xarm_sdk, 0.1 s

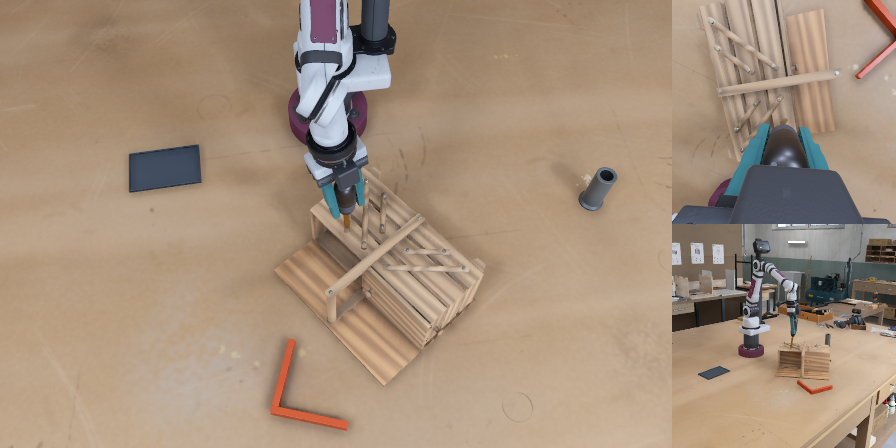R 366 -9 240, 5 12 -99, 35 -93 -10, 33. Camera 879 -82 1090, -49 5 -87, 13 99 -1
arm.set_servo_cartesian([366.3, -9.3, 240.4, -174.3, -5.1, 19.9])
arm.set_gripper_position(347)

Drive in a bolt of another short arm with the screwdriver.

arm.set_servo_cartesian([362.0, -7.1, 239.3, -175.4, -6.7, 20.0])
arm.set_gripper_position(0)
